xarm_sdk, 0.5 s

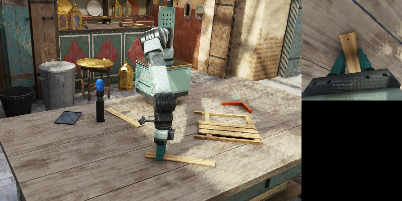R 520 -380 12, 0 0 -100, -71 71 0, 39. Camera 1391 -1048 645, -77 54 -35, 56 83 4
arm.set_servo_cartesian([520.3, -380.3, 12.0, 180.0, 0.0, -135.0])
arm.set_gripper_position(354)

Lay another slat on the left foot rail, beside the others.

arm.set_servo_cartesian([519.8, -379.0, 26.0, 180.0, 0.0, -135.4])
arm.set_gripper_position(272)
